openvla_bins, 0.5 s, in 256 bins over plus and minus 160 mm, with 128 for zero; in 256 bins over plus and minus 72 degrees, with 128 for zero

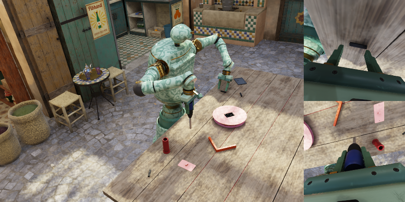R 227 54 1531, 11 84 54, -63 48 -61, 37. L 598 -105 2166, -17 96 23, 76 27 -60, 58. Base. Camera 1173, -11 -84 -54

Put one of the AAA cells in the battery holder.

128 128 128 128 128 128 47 128 131 127 150 135 111 134 128 128 128
